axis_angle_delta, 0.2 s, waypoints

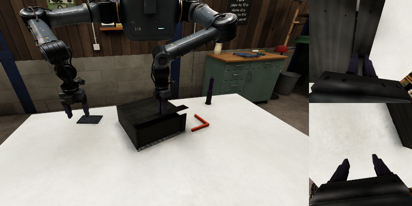R 410 -371 209, -1 0 -100, -1 100 0, 68. L 366 39 176, 8 4 -100, 90 42 9, 17. Base. Camera 1046 -52 581, -88 6 -46, 8 100 -2

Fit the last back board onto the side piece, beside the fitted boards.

right position: 0.0 0.0 0.0; rotation: 0.96 -0.07 -0.27 0.1
left position: 0.1 -0.9 -1.0; rotation: 0.09 -0.23 0.97 0.1; gripper: 0.0
base: 0.0 0.0 0.0
